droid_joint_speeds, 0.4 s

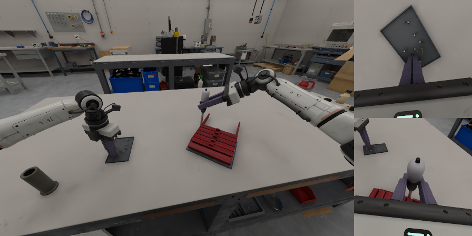R joints 83 33 -68 59 -63 64 -53, 670 -100 171, 29 77 -57, 94 -34 1, 30. L joints 79 53 -78 94 -96 95 24, 487 300 15, -1 1 -100, -28 -96 -1, 2. Torso joints 221. Base. Camera 157 3 448, 82 3 -57, 4 -100 0

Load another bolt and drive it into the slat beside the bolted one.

[0.00, 0.00, 0.00, 0.00, 0.00, 0.00, 0.00, 0.85, 0.00, 0.00, 0.00, 0.00, 0.00, 0.00, 0.00, 1.00, 0.000, 0.000, 0.000, 0.000]
